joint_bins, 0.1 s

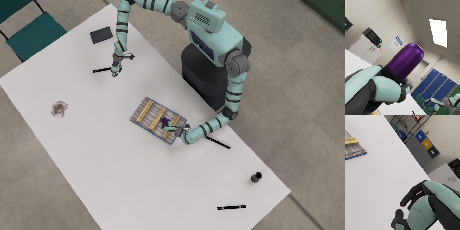R joints 91 80 -101 106 72 -37 60, 549 -297 127, 0 0 -100, 97 25 0, 3, tips 15 28 90, 15 51 92, 6 37 62. L joints 30 28 -7 81 143 -67 20, 534 130 190, -27 -96 11, -96 26 -12, 0, tips 31 -54 86, 16 -28 62, 4 -27 61. Torso joints 221. Base. Camera 830 697 1909, -19 -29 -94, -76 64 -5

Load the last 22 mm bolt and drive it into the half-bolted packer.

128 128 128 128 128 128 128 8 128 128 128 128 128 128 128 128 128 128 128 128 127 128 128 127 0 128 128 128 128 128 128 128 128 128 128 128 128 128
